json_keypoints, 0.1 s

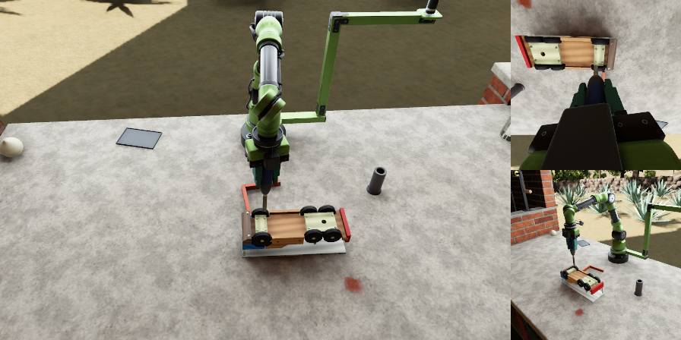R 434 -37 1009, 1 0 -100, 20 -98 0, 33. Camera 1060 -115 1685, -70 6 -71, 7 100 1
{"arm": {"points": [433.6, -37.0, 1129.0, 429.2, -11.2, 1008.9, 439.6, -63.0, 1009.0]}}

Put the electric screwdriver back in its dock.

{"arm": {"points": [422.1, 9.8, 1129.0, 416.7, 30.2, 1008.9, 429.1, -10.6, 1009.0]}}
